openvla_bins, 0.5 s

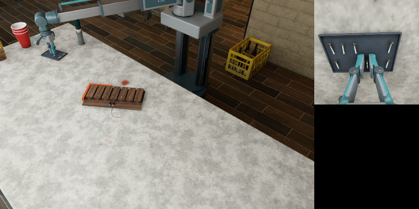R -688 -353 1731, 4 70 72, -91 -28 31, 10. Base. Camera 936, 0 -73 -68

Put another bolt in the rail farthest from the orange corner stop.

128 128 129 128 128 128 27 128 128 128
